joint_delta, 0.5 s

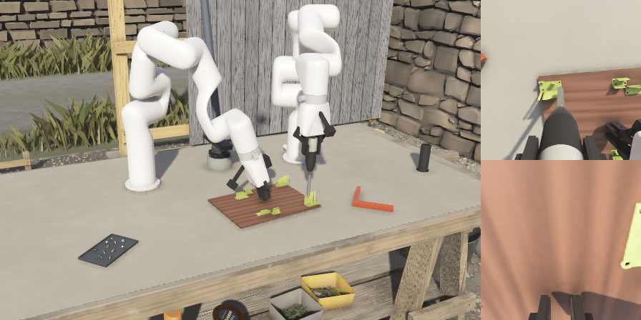R joints 33 13 13 141 42 17 95, 373 2 41, 0 34 -94, -100 0 0, 16. L joints 31 0 -4 119 0 61 27, 473 117 216, -1 0 -100, 0 -100 0, 34. Camera 1772 -748 765, -84 40 -36, 43 91 1

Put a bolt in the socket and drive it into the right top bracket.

R497510506499512490488500 L497512500524501462496486
